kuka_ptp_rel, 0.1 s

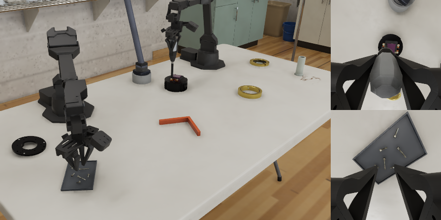R joints -26 31 78 0 72 -43, 494 -685 52, -2 1 -100, -29 96 1, 30. L joints 74 18 70 1 93 -79, 182 40 205, -2 0 -100, -46 89 1, 33. Camera 1310 -1138 703, -63 63 -45, 70 71 2

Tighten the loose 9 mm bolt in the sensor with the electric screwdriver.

R: GRIP(30.9)
L: PTP_REL {A1 0.00, A2 -0.03, A3 0.15, A4 0.00, A5 -0.14, A6 -0.09}
L: GRIP(28.7)
